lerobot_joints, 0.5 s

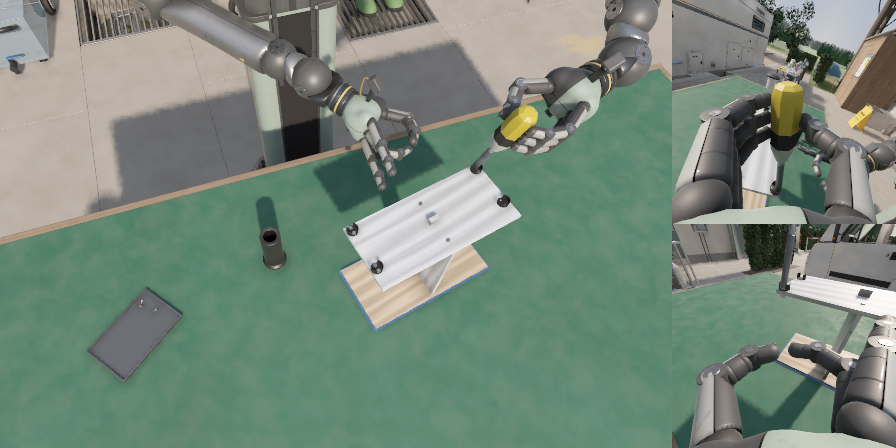R joints -26 10 -41 113 6 -8 74, 389 100 935, 77 60 -20, 63 -77 12, 8, tips 0 -14 129, 23 98 134, 0 12 131, -23 99 132. L joints 35 72 -64 103 -1 47 162, 514 186 1103, 26 -96 -1, -94 -26 24, 27, tips 0 24 145, 23 -20 146, 0 -20 146, -23 -20 147. Torso joints 842. Base. Camera 863 -233 1634, -46 18 -87, 33 94 2
{"right_j1.pos": -25.6, "right_j2.pos": 10.4, "right_j3.pos": -41.2, "right_j4.pos": 112.7, "right_j5.pos": 5.6, "right_j6.pos": -7.6, "right_j7.pos": 74.0, "right_grip.pos": 7, "right_thumb_x.pos": 0.0, "right_thumb_y.pos": -13.9, "right_thumb_z.pos": 128.9, "right_index_x.pos": 23.0, "right_index_y.pos": 97.7, "right_index_z.pos": 133.6, "right_middle_x.pos": 0.0, "right_middle_y.pos": 12.2, "right_middle_z.pos": 130.8, "right_ring_x.pos": -23.0, "right_ring_y.pos": 99.4, "right_ring_z.pos": 132.0, "left_j1.pos": 35.0, "left_j2.pos": 71.9, "left_j3.pos": -64.1, "left_j4.pos": 102.9, "left_j5.pos": -0.7, "left_j6.pos": 47.3, "left_j7.pos": 162.1, "left_grip.pos": 21, "left_thumb_x.pos": 0.0, "left_thumb_y.pos": 24.2, "left_thumb_z.pos": 144.6, "left_index_x.pos": 23.0, "left_index_y.pos": -20.4, "left_index_z.pos": 146.3, "left_middle_x.pos": 0.0, "left_middle_y.pos": -20.3, "left_middle_z.pos": 146.3, "left_ring_x.pos": -23.0, "left_ring_y.pos": -20.2, "left_ring_z.pos": 146.7, "t1.pos": 841.9, "forward.pos": 0.0, "left.pos": 0.0, "turn_left.pos": 0.0}

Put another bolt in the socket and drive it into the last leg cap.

{"right_j1.pos": -25.9, "right_j2.pos": 35.5, "right_j3.pos": -32.7, "right_j4.pos": 125.4, "right_j5.pos": -7.7, "right_j6.pos": -17.4, "right_j7.pos": 83.3, "right_grip.pos": 7, "right_thumb_x.pos": 0.0, "right_thumb_y.pos": -13.8, "right_thumb_z.pos": 129.1, "right_index_x.pos": 23.0, "right_index_y.pos": 101.7, "right_index_z.pos": 129.6, "right_middle_x.pos": 0.0, "right_middle_y.pos": 12.3, "right_middle_z.pos": 131.2, "right_ring_x.pos": -23.0, "right_ring_y.pos": 103.4, "right_ring_z.pos": 128.0, "left_j1.pos": 37.7, "left_j2.pos": 68.4, "left_j3.pos": -62.5, "left_j4.pos": 97.0, "left_j5.pos": -7.0, "left_j6.pos": 49.1, "left_j7.pos": 172.2, "left_grip.pos": 9, "left_thumb_x.pos": 0.0, "left_thumb_y.pos": -0.5, "left_thumb_z.pos": 134.7, "left_index_x.pos": 23.0, "left_index_y.pos": -7.4, "left_index_z.pos": 142.0, "left_middle_x.pos": 0.0, "left_middle_y.pos": -7.1, "left_middle_z.pos": 142.1, "left_ring_x.pos": -23.0, "left_ring_y.pos": -5.0, "left_ring_z.pos": 141.6, "t1.pos": 841.4, "forward.pos": 0.0, "left.pos": 0.0, "turn_left.pos": 0.0}
